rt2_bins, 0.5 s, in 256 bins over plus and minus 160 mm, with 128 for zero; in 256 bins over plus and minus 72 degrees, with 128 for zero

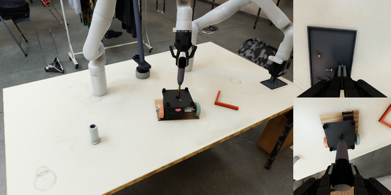R 419 -4 298, 30 -16 -94, 50 87 1, 33. L 472 744 28, 0 0 -100, -100 -2 0, 2. Camera 1190 -627 787, -71 39 -59, 48 88 1

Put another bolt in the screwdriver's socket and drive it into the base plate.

0 128 128 127 128 128 128 184 128 128 128 128 128 128 255
